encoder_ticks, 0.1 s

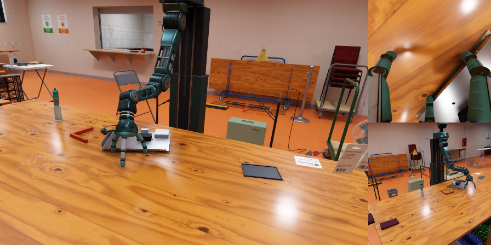R joints -6 21 70 20 -54 148, 562 79 20, 1 0 -100, -86 -51 -1, 148, tips 0 -84 153, 70 41 154, -71 41 153. Torso joints 715. Base. Camera 1225 713 494, -83 -45 -34, -49 87 5
1984,2289,2840,2274,1429,3735,148,0,-84,153,70,41,154,-71,41,153,715,0,0,2048

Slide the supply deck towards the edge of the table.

1992,2264,2877,2259,1413,3753,148,0,-85,152,73,42,152,-72,42,152,715,0,0,2048
